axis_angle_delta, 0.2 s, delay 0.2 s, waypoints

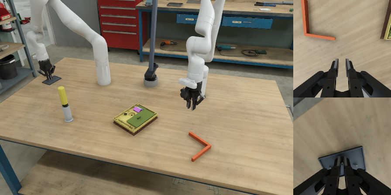R 129 -732 29, -4 2 -100, -87 50 4, 6. L 401 312 150, 2 0 -100, -44 -90 -1, 18. Camera 1350 345 812, -80 -22 -55, -26 96 -1

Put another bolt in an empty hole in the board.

right position: 0.1 0.3 1.0; rotation: 0.18 0.22 0.96 0.4; gripper: 0.0
left position: 0.0 0.0 0.0; rotation: -0.80 0.59 0.10 0.2
